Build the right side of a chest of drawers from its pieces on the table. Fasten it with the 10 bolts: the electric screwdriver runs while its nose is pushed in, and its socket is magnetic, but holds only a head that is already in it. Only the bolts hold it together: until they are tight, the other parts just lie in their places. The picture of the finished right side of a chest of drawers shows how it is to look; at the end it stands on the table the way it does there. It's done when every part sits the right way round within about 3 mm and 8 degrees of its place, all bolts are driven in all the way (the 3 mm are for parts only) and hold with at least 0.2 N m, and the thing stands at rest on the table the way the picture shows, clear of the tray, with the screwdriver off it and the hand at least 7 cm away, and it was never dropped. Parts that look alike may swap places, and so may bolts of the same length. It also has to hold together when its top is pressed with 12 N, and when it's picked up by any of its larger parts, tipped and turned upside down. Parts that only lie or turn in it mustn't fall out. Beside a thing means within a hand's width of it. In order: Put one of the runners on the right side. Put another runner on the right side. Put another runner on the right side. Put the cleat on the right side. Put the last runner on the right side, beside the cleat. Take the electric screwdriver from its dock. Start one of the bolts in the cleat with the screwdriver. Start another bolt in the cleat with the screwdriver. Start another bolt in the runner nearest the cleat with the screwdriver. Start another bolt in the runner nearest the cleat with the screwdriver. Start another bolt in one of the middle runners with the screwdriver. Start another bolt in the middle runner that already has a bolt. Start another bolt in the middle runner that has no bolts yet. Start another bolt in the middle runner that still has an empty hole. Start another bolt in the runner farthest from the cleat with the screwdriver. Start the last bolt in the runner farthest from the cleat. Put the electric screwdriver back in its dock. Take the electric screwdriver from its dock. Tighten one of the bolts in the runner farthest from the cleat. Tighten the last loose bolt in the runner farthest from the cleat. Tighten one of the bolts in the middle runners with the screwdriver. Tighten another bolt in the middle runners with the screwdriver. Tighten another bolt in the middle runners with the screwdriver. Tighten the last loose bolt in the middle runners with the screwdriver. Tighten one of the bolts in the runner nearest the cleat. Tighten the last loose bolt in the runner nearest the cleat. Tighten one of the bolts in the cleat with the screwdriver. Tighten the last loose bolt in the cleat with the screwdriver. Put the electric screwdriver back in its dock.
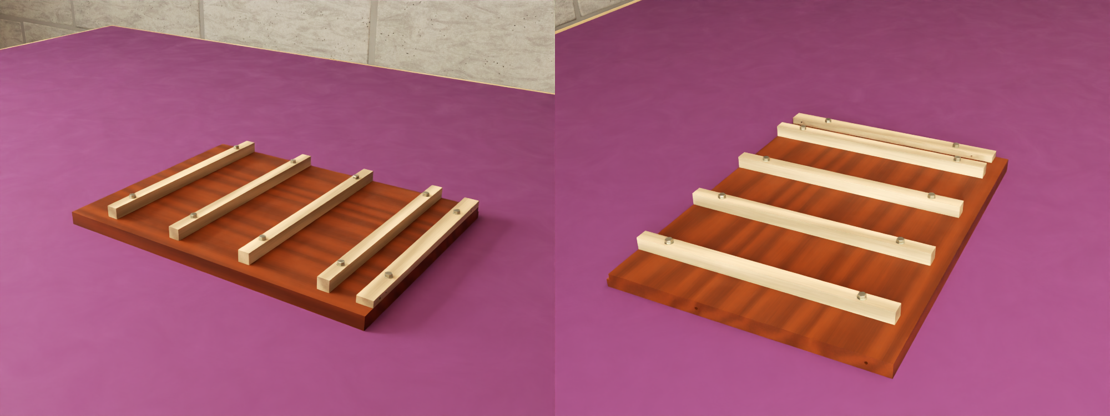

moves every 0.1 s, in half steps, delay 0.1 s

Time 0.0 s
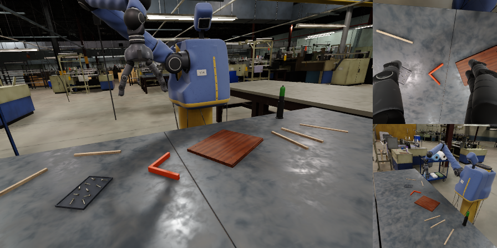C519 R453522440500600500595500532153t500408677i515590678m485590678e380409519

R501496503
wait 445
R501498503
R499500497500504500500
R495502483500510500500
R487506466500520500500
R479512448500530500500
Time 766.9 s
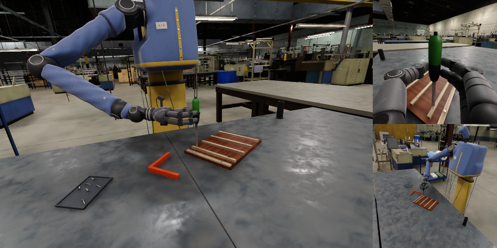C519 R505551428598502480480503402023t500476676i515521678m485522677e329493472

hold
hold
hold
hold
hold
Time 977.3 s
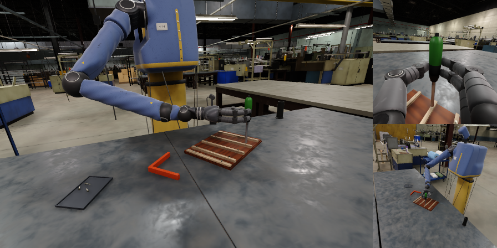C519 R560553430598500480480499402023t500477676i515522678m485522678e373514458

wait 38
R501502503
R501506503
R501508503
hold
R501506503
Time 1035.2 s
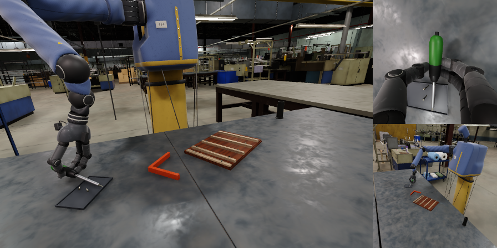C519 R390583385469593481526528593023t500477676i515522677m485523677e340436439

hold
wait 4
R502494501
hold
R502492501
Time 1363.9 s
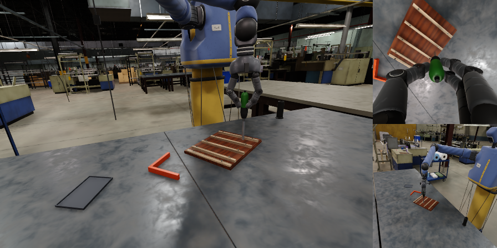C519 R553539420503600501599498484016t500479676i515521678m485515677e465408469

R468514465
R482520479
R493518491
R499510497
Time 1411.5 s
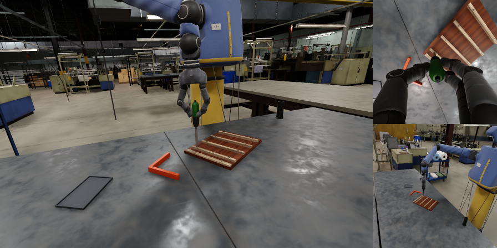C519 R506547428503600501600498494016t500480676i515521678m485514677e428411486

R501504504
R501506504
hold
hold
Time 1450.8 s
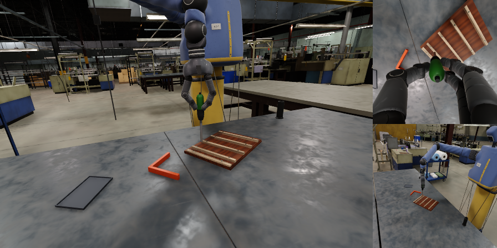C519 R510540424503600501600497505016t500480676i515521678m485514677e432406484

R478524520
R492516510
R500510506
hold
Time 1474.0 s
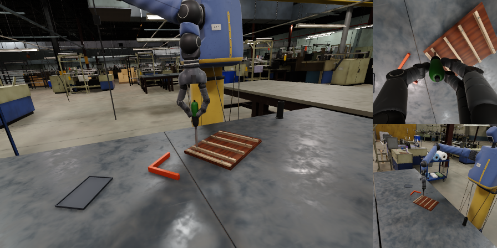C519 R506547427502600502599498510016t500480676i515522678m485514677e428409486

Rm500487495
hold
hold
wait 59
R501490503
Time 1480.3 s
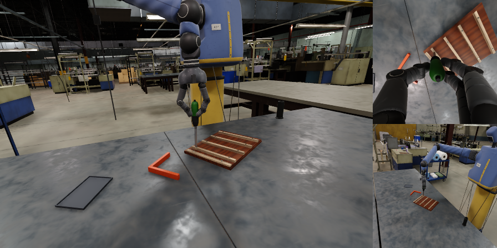C519 R506547427502600502599498510016t500480676i515522678m485514677e428409486

R501486503
R501484503
R503484503
R504480499
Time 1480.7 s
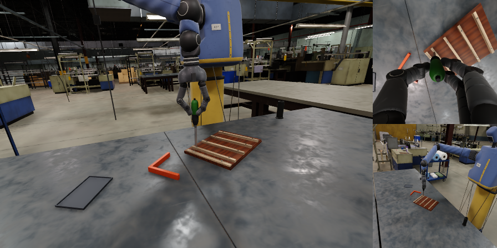C519 R506545427502600502599498510015t500480676i515522678m485514677e428409486

R508476496
R515470482e519488488
R528468463
R545472442
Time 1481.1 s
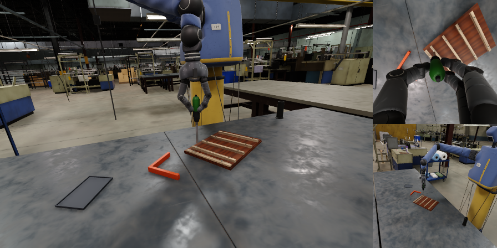C519 R509540423502600502599498510015t500480676i515522678m485514677e431406484

R555482431e575498457
R558490423
R558496423
R552506432
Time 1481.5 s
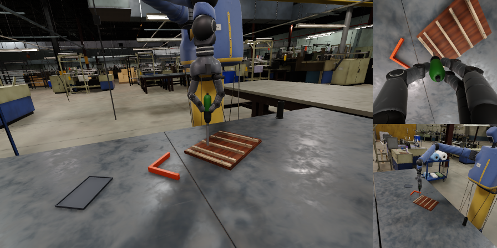C519 R520538407502600502599498510015t500480676i515522678m485514677e448406475

R543516445e574518467
R534520459
R527520473
R516520486
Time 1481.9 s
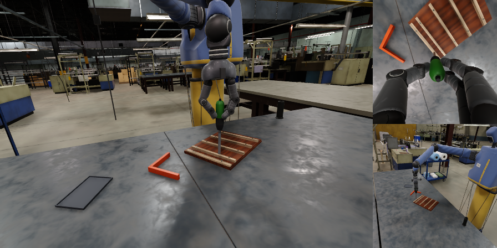C519 R528543397502600503599498510015t500480676i515522678m485514677e460409470

R506512496
R502504501
hold
hold
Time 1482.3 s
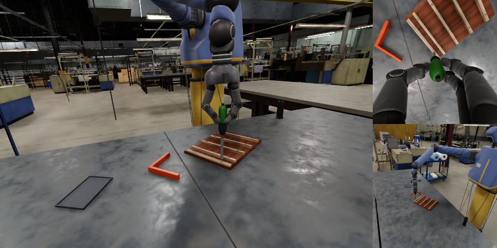C519 R529545396502600502599498510015t500480676i515522678m485514677e462411469

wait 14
Rm500487494
hold
hold
hold
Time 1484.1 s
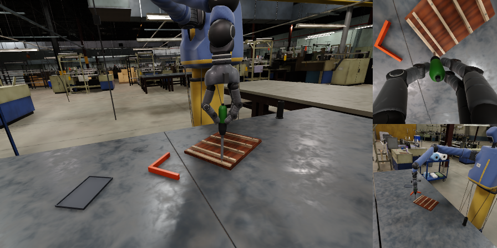C519 R529545396502600502599498510015t500480676i515522678m485513677e462411469

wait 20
R501498503
R501504503
R501506503
R499504502
R499500502
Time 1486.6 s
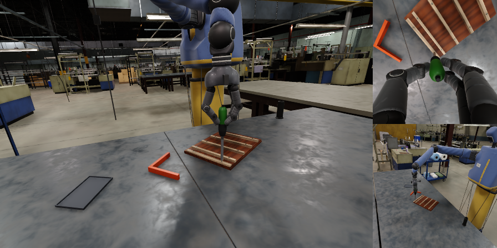C519 R529547396502600502599498510015t500480676i515522678m485513677e462412469

R501500503
R501502503
R501506503
R501508503
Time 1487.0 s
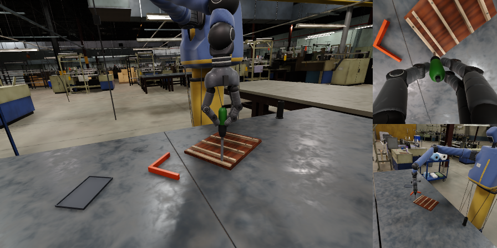C519 R528547396502600502599498510015t500480676i515522678m485513677e462412469

R501508504
R501506504t500523490
R501504504
hold
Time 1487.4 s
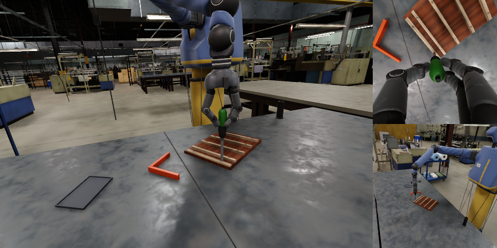C519 R528548396502600502599498510015t500480676i515522678m485514677e462413469

hold
hold
hold
R501504504
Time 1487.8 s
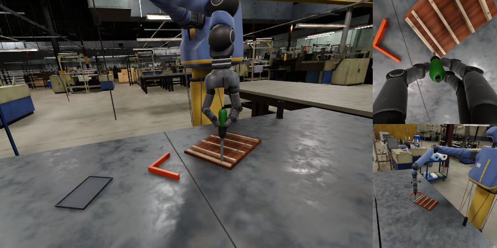C519 R528549396502600502599498510015t500480676i515522678m485514677e462413469

hold
hold
hold
hold
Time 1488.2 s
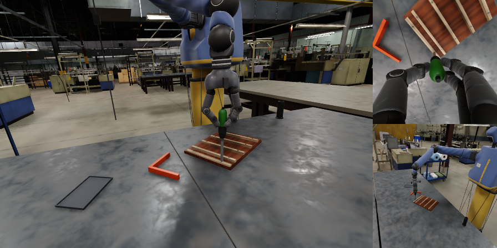C519 R528549396502600502599498510015t500480676i515522678m485514677e462413469

hold
hold
hold
hold
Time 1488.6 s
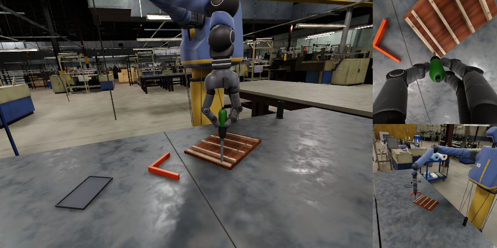C519 R528549396502600502599498510015t500480676i515522678m485514677e462413469

R501504504
hold
hold
hold
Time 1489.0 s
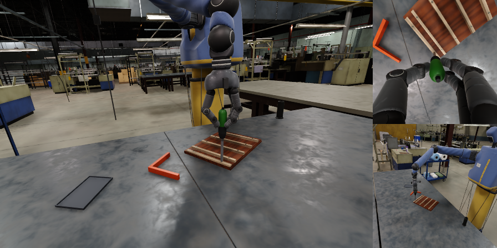C519 R528549396502600502599498510015t500480676i515522678m485514677e462413469

R501504503
hold
hold
R501504504
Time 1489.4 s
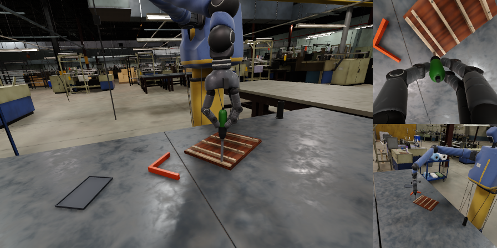C519 R529549395502600502599498510015t500480676i515522678m485514677e463413469

hold
R501504504
hold
R500506506
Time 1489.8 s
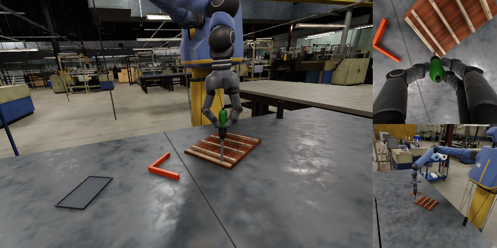C519 R529549395502600502599498510015t500480676i515522678m485514677e463414469

hold
hold
hold
hold
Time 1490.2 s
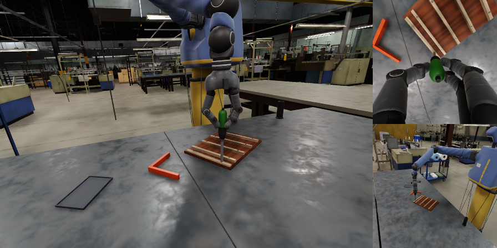C519 R528550396502600502599498510016t500480676i515522678m485514677e463414469

hold
hold
hold
hold
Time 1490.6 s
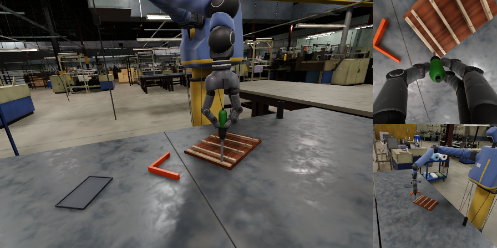C519 R528550396502600502599498510015t500480676i515522678m485514677e463414469

hold
hold
hold
hold
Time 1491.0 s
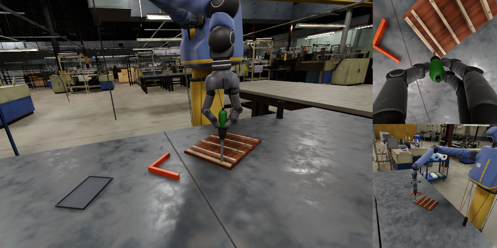C519 R528550396502600502599498510015t500480676i515522678m485514677e463414469

hold
hold
Rm500488495
hold
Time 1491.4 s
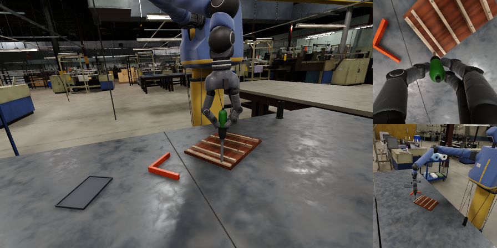C519 R528550396502600502599498510015t500480676i515522678m485514677e463414469

hold
hold
hold
hold
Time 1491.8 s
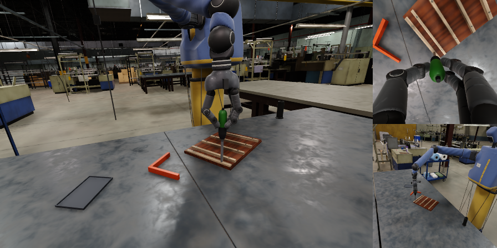C519 R528550396502600502599498510015t500480676i515522678m485514677e463414469

hold
hold
hold
hold
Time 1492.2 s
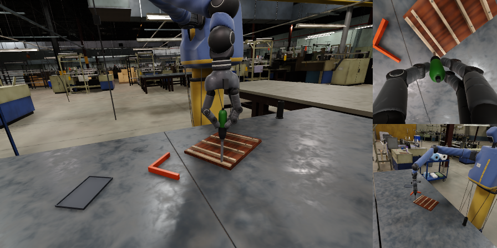C519 R528550396502600502599498510015t500480676i515522678m485514677e463414469

hold
hold
Ri500474489
hold
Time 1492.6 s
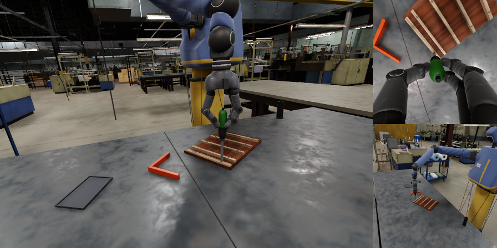C519 R528550396502600502599498510015t500480676i515522678m485514677e463414469

hold
hold
hold
hold
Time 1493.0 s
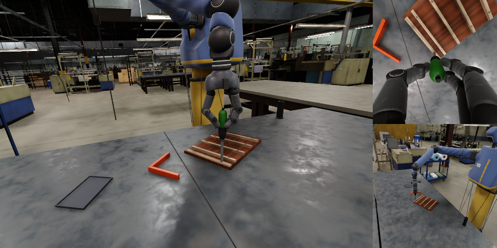C519 R528550396502600502599498510015t500480676i515522678m485514677e463414469

hold
hold
hold
hold
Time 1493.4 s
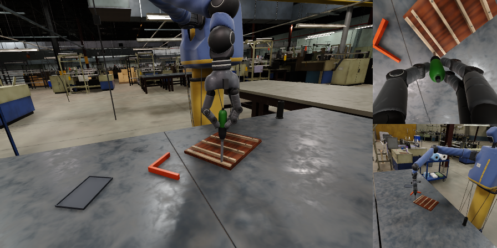C519 R528550396502600502599498510015t500480676i515522678m485514677e463414469

hold
hold
hold
hold
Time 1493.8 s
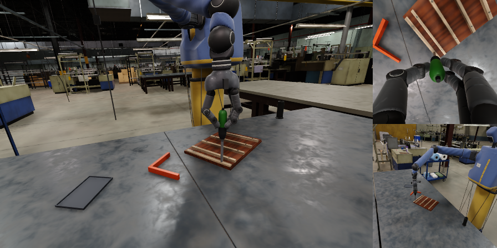C519 R528550396502600502599498510015t500480676i515522678m485514677e463414469

hold
hold
hold
hold
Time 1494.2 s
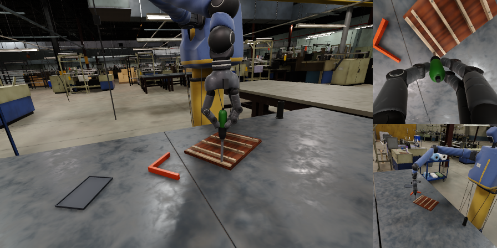C519 R528550396502600502599498510015t500480676i515522678m485514677e463414469

hold
hold
R501500504500492500500
R501496504500484500500
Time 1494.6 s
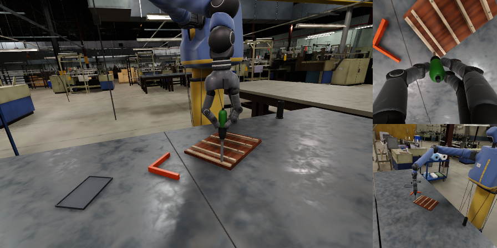C519 R528550396502600502599498511015t500480676i515522678m485514677e463414469

R501494504500484500500
R501496504
R501492504500502500500
R501488504500506500500
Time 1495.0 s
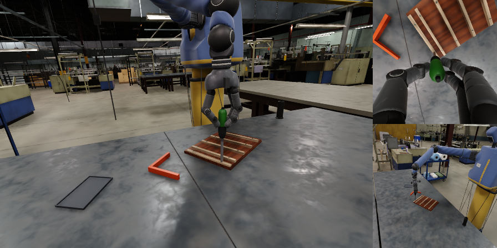C519 R528549396502600502598497519015t500480676i515522678m485514677e462413469

R501486504500506500500
Re508496496
hold
hold
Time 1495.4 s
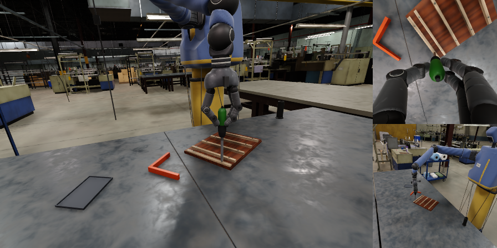C519 R528547396502600502599497515016t500480676i515522678m485514677e462411469

hold
hold
hold
hold
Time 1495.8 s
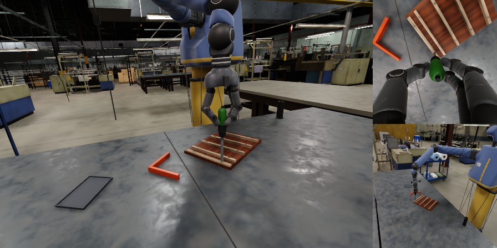C519 R528548396502600502599497515016t500480676i515522678m485514677e462411469

hold
hold
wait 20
Rm500488496
hold
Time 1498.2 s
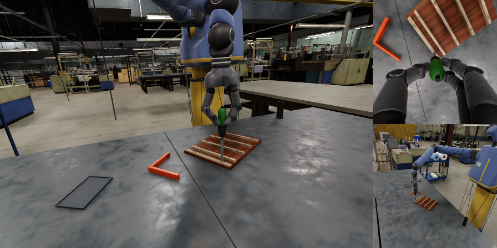C519 R528548396502600502599497515016t500480676i515522678m485514677e462411469

hold
hold
hold
hold
hold
hold
hold
hold
hold
hold
hold
hold
hold
hold
Rm500488495
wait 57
R501492503
R501490503
R501486503
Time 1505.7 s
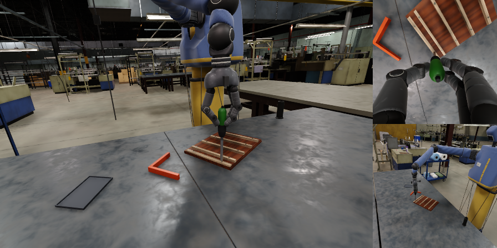C519 R528547396502600502599497515015t500480676i515522678m485514677e462411469

R501484503
R501480504
R498478506
R488472515
